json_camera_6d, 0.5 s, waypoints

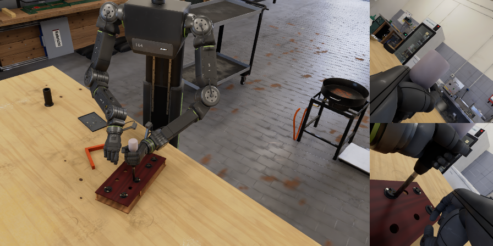R -277 162 1375, -7 94 34, 6 35 -94, 3, tips 15 29 90, 15 51 92, 6 37 62, -8 34 55, -18 33 50. L -245 115 1265, -95 6 -31, -31 -46 83, 0, tips 29 -54 86, 17 -30 59, 5 -29 59, -8 -25 55, -18 -25 53. Base. Camera 1787, 8 -82 -57
{"right": {"position": [-0.277, 0.162, 1.375], "rotation": [0.996, 0.047, 0.081, 0.060, 0.346, -0.936], "gripper": 0.003, "thumb": [0.015, 0.029, 0.090], "index": [0.015, 0.051, 0.092], "middle": [0.006, 0.037, 0.062], "ring": [-0.008, 0.034, 0.055], "little": [-0.018, 0.033, 0.050]}, "left": {"position": [-0.245, 0.115, 1.265], "rotation": [0.091, -0.886, -0.454, -0.308, -0.458, 0.834], "gripper": 0.000, "thumb": [0.029, -0.054, 0.086], "index": [0.017, -0.030, 0.059], "middle": [0.005, -0.029, 0.059], "ring": [-0.008, -0.025, 0.055], "little": [-0.018, -0.025, 0.053]}, "base": [0.000, 0.000, 0.000]}

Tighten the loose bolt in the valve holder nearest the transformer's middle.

{"right": {"position": [-0.277, 0.162, 1.375], "rotation": [0.996, 0.047, 0.081, 0.060, 0.346, -0.936], "gripper": 0.002, "thumb": [0.015, 0.029, 0.090], "index": [0.015, 0.051, 0.092], "middle": [0.006, 0.037, 0.062], "ring": [-0.008, 0.034, 0.055], "little": [-0.018, 0.033, 0.049]}, "left": {"position": [-0.245, 0.116, 1.266], "rotation": [0.095, -0.885, -0.456, -0.309, -0.462, 0.831], "gripper": 0.000, "thumb": [0.028, -0.055, 0.085], "index": [0.018, -0.039, 0.047], "middle": [0.004, -0.037, 0.049], "ring": [-0.008, -0.035, 0.044], "little": [-0.018, -0.034, 0.037]}, "base": [0.000, 0.000, 0.000]}
